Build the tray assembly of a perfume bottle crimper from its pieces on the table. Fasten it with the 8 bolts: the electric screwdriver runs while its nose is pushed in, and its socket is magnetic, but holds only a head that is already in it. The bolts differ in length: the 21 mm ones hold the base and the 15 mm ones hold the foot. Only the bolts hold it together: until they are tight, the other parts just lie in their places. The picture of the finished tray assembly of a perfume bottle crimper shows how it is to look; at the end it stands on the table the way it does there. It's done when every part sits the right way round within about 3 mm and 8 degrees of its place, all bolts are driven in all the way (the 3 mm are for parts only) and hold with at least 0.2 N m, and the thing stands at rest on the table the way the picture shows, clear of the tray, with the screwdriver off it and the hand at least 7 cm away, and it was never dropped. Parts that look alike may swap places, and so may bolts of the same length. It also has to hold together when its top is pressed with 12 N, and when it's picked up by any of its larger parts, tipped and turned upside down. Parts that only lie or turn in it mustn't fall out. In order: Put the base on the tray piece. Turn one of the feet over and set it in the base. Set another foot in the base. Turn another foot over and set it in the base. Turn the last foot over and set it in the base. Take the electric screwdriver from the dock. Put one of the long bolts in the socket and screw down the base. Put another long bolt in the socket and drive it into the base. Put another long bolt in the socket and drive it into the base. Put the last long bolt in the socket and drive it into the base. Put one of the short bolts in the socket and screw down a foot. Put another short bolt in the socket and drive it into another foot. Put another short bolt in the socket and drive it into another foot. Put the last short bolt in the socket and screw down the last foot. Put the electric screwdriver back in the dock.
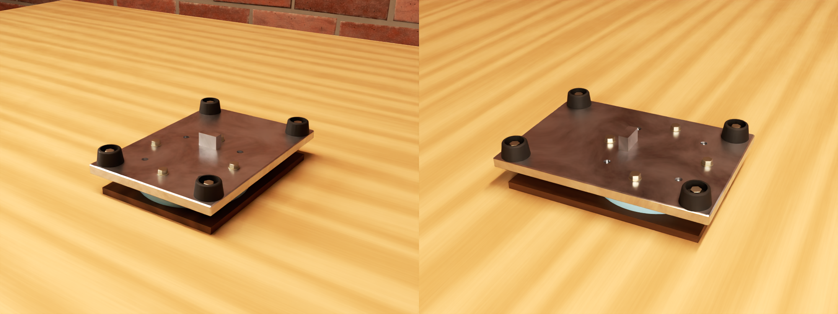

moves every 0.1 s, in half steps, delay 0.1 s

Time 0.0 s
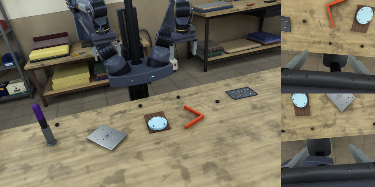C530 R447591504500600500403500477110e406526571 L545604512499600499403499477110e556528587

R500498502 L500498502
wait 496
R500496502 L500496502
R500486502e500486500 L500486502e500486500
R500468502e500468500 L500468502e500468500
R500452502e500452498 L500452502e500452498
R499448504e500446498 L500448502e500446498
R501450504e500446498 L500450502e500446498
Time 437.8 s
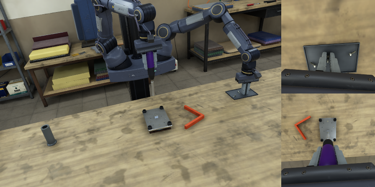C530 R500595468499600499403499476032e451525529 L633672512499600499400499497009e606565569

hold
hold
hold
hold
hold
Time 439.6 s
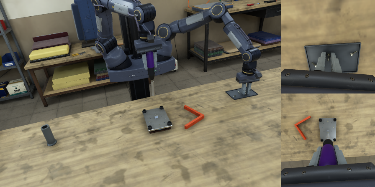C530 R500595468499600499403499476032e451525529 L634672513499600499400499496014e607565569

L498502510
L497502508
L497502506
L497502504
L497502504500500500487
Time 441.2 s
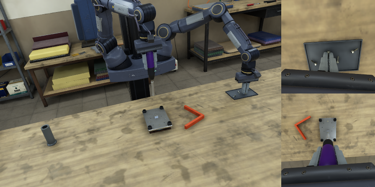C530 R500595468499600499403499476032e451525529 L634671515499600499400499497002e607564570

L478468498495506505500
L459468491492510513500
L440472486487516518500
L426478483482520521500
L420484482480520523500
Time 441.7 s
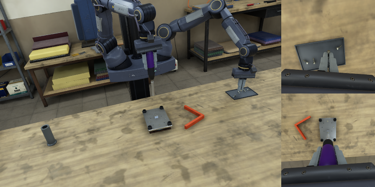C530 R500595468499600499403499476032e451525529 L624665513488599492401489506003e607560574

L416486480478522525500
L417486478478522525500
L414484479476522524500
L412480479474520522500e517526529
L412478479474520522500
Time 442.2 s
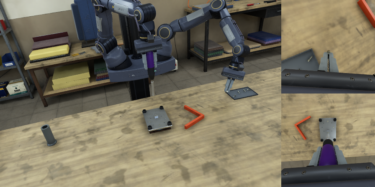C530 R500595468499600499403499476032e451525529 L599661506462589475410471532003e610562584

L416478480474520522500
L414480479472518522500
L416482482470516519500
L418482482471516517500
L416480482468516519500
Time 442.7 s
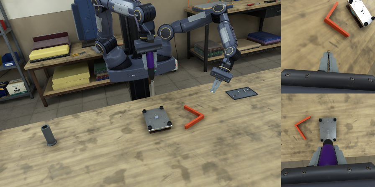C530 R500595468499600499403499476032e451525529 L580657501444575464422467552003e614570588

R503496505 L418480482468516519500
R510496512 L422482483469514517500
R523494522 L420480484467514517500
R535494530 L415480485465512516500
R550498541 L417480486465510516500
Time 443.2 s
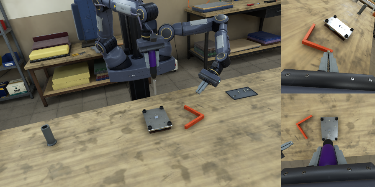C530 R504595471499600499403499476032e452524529 L558652496428552454435474572003e617586592

R557502544 L423480487467510517500e495596505
R563502549 L421480485465510516500
R564500552 L420480482465508514500
R559500549 L423480485467504513500
R552498541 L431480488472504511500
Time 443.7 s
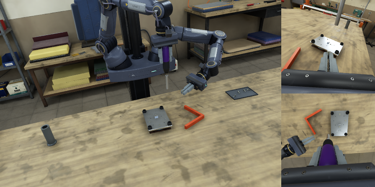C530 R520596483499600499403499476032e460525533 L537647491418525448445490583003e615611592

R537496531 L447484491478502508500
R523494520 L465490494485502506500
R510492512 L482494499491500503500
hold
hold
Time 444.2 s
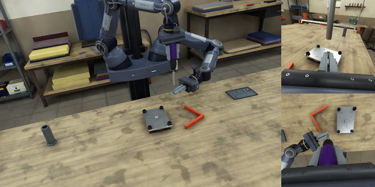C530 R528595489499600499403499476032e466525535 L527645489417512446446499584003e610625591

R496498501 L498500502
hold
hold
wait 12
R497500504
R497504504
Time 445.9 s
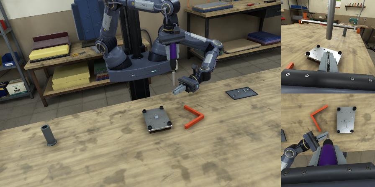C530 R528595489499600499403499476032e466525535 L527645489417512446446499584003e610625591

R497512506
R497520504
R497526504
R497526504
R495520503
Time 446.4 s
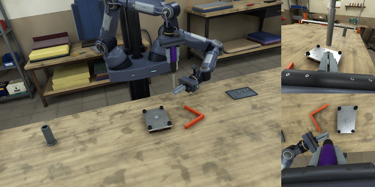C530 R528600489499600499403499476032e466526535 L527645489417512446446499584003e610625591

R496514501 L498496502
R498510502
R497510504
R497512504
R496512501
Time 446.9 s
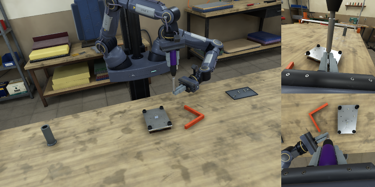C530 R528604489499600499403499476032e466526534 L527645489417513446446499584003e610624591

R496512501
hold
R498504502
R498502502
R498500502
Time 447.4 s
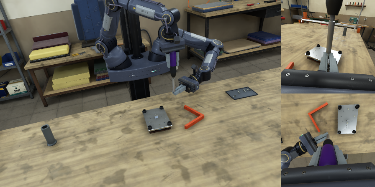C530 R527606489499600499403499476032e467527534 L527645489417513446446499584003e610624591

R497498504
R497498504
R497498504
hold
R498500502
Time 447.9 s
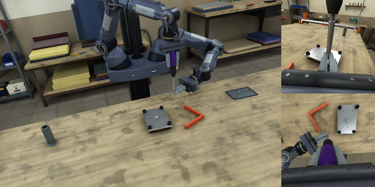C530 R527605489499600499403499476032e466526534 L527645489417513446446499584003e610624591

hold
hold
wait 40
L498498502500500502515
hold
hold
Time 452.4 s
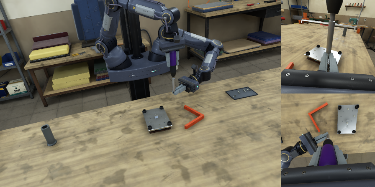C530 R527605489499600499403499476032e466526534 L527645489416512446446499584004e610625591

hold
hold
hold
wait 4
R496494501
R492492499
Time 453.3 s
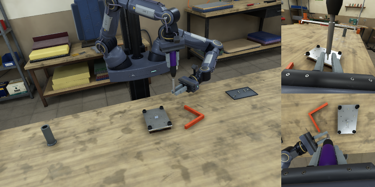C530 R527605489499600499403499476032e466526534 L527645489416512446446499584018e610625591

R485490491 L496498499500500498500
R475494478 L494500497501500496500
R470500462 L489506494506502491500
R464512447 L480514486511502484500
R460524436 L473520477514500478500
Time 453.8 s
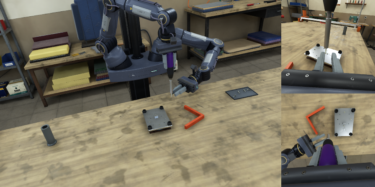C530 R522606482499600499403499476032e464527531 L525646487417519448447499585018e611619586

R456532425 L465524468517500472500
R458538428 L460526463520500469500
R463538443 L461526465522500467500
R471538458 L463526467522500467492
R480534472 L463526469520498467500
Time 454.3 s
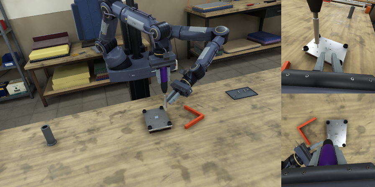C530 R513615465499600499403499476032e462534523 L517653479425547453446498584018e609597564

R490530486 L464526474517498470500
R497522495 L468528476515500474500
R498512502 L471530481511500482500
L478530486506500489500
L483528491503500494500
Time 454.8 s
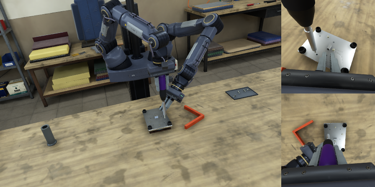C530 R511622462499600499403499476032e463537519 L508662471438568461446499584010e588573539

R500496502 L490518496
L496510501
L498506502
L500504502
hold
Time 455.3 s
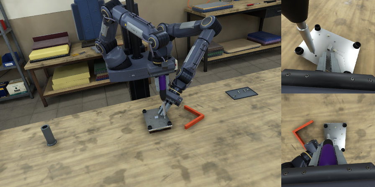C530 R511622462499600499403499476032e463537519 L507665471438568461446499584010e586575538

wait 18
R499498504
R500500510
R500502512
R498504510
R499504504
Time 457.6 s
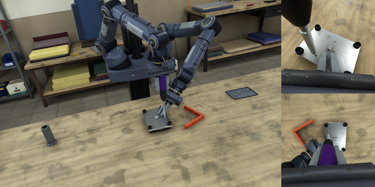C530 R511622464499600499403499476032e463537520 L507665471438568461446499584010e587575538

hold
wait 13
R498498502
R496498499
hold
hold
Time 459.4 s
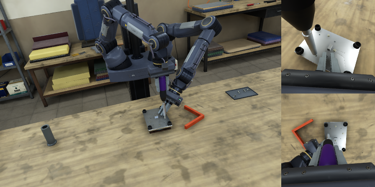C530 R511623464499600499403499476032e463537519 L507665471438568461446499584010e587575538

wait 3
R499498504
R497500504
R497500504
R498500502
R500500502
R500502502
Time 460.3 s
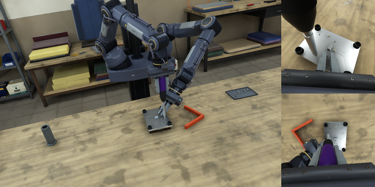C530 R511624464499600499403499476032e463537519 L507665471438568461446499584010e587575538

hold
hold
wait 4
R498498502
R498500502
R500504502
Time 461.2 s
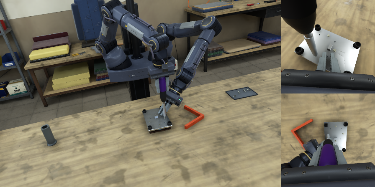C530 R511625464499600499403499476032e463537519 L507665471438568461446499584010e587575538

R500506502
R499506504
R500506502
R500506502
R498504502
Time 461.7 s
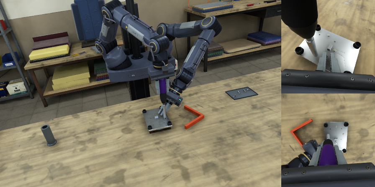C530 R511627464499600498403499476032e464538519 L507665471438568461446499584010e587575538

R497504504
R497506504
R498508502
R498508502
R498508502
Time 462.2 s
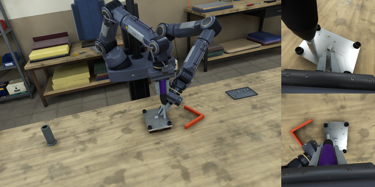C530 R511628464499600498403499476032e464539519 L507665471438568461446499584010e587575538

R495510503
hold
hold
hold
hold
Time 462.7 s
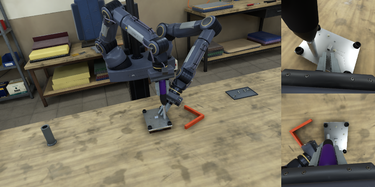C530 R511629464500600498403499476032e463538519 L507665471438568461446499584010e587575538

hold
hold
R497508504
R497510504
R495510503
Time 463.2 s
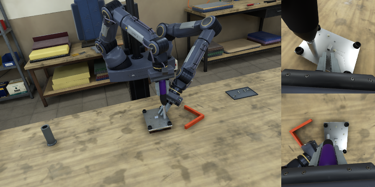C530 R511629464500600498403499476032e464538519 L507665471438568461446499584010e587575538

R495510503
hold
R497510504
hold
R497510504
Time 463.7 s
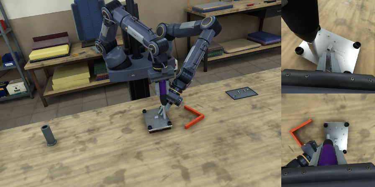C530 R511629464500600498403499476032e464539518 L507665471438568461446499584010e587575538

hold
R495512503
hold
hold
hold
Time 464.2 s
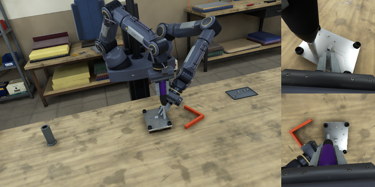C530 R511629464500600498403499476032e463539518 L507665471438568461446499584010e587575538

hold
R497512504
hold
hold
hold
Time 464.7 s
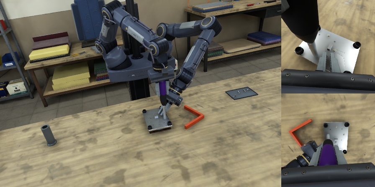C530 R511630464500600498403499476032e464539518 L507665471438568461446499584010e587575538

hold
R495512503
hold
hold
hold
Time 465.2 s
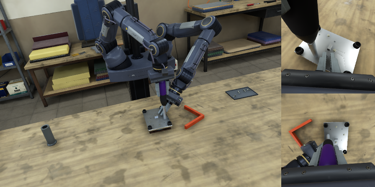C530 R511630464500600498403499476032e464539518 L507665471438568461446499584010e587575538

R497512504
hold
hold
hold
R495512503
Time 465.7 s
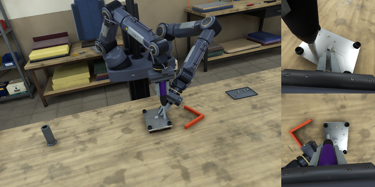C530 R511630464500600498403499476032e464539518 L507665471438568461446499584010e587575538

hold
hold
hold
hold
R495512503
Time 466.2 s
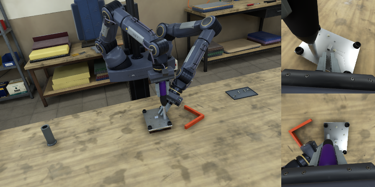C530 R511630464500600498403499475032e464539518 L507665471438568461446499584010e587575538

hold
hold
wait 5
Re514506502
hold
hold
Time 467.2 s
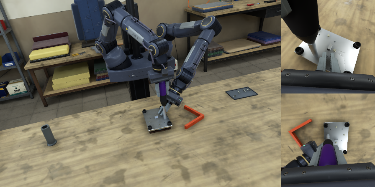C530 R511630464500600498403500476032e465539519 L507665471438568461446499584010e587575538

hold
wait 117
R498508502
R498504502
R498498502
R498490502
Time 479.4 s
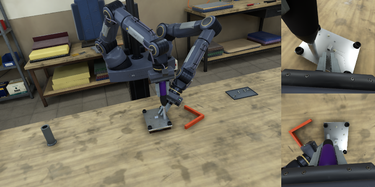C530 R511630464500600498403499476032e465539519 L507665471438568461446499584010e587575538

R496478501
R496462501
R489438502
R485424506 L499502504
R474412508 L501494506
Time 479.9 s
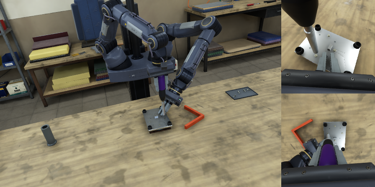C530 R510621464499600499403499476032e463536521 L507665471438568461446499584010e587575538

R467408513 L503482509
R465412516 L510464512
R468422519 L521452518504498499500
R475442516 L541454521509494497500
R480462509 L559470524513492496500
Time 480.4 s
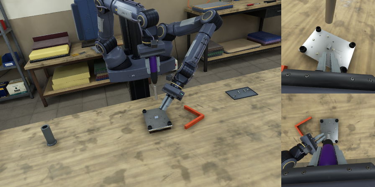C530 R502599467500600498403499476032e455526528 L511657474439570462445498583010e588568541

R487476504 L578486528517488495500
R493488503 L593498528521484494500
L598506531523482494500
L597508535524480492500
L597508537522480492500
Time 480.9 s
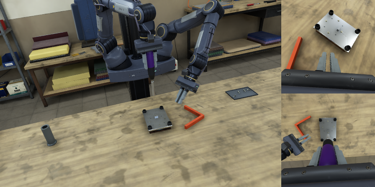C530 R500595468499600499403499476032e453524530 L534655481448579467433486573010e593558552

L597506537522480492500
L596508533522480492500
L596508531522478490500
L594506532520478489500
L592500534518478489500
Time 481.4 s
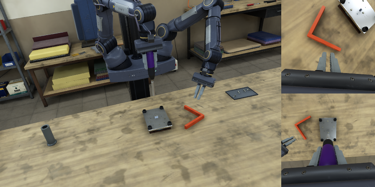C530 R500595468499600499403499476032e453524530 L560657490461588475419479555010e595551560

L593498536518478487500
L596500535518478487500
L596502535518478487500
L593504536517478487500
L591504536517476487500
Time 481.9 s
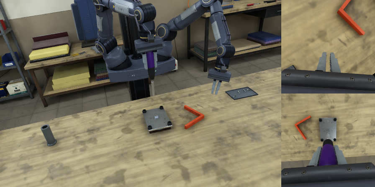C530 R500595468499600499403499476032e453524530 L589658500477596485407482532010e594546565

L591502536517476487500
L594500534515476486500
L595498537513476486500
L591502536513476484500
L586508531513478484500
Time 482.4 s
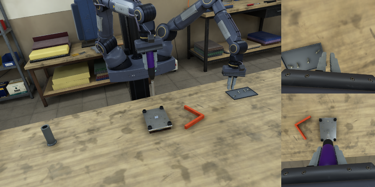C530 R500595468499600499403499476032e453524530 L612658509489599493401490510010e594546565

L567518522510482488500
L554524517506486491500
L532524512503492494500
L517518505501496496500
L504512501
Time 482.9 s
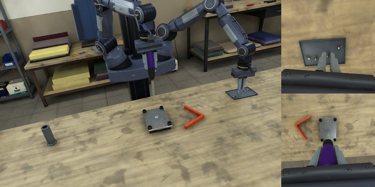C530 R500595468499600499403499476032e453524530 L627664513498600499400498497010e596551562

hold
hold
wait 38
L498500502
L499502504
L499506506
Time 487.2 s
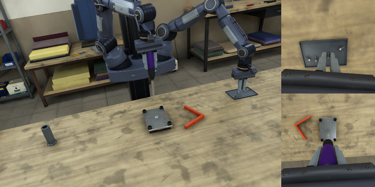C530 R500595468499600499403499476032e453524530 L627665513499600499400499497010e597552562

L499508506
L497508506
L497508506
L497508506
L497510504
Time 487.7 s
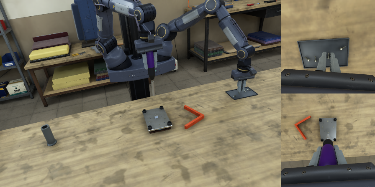C530 R500595468499600499403499476032e453524530 L627668514499600499400499497010e597553561

L497510504
L497508504
L497508504
L495510503
L496510501
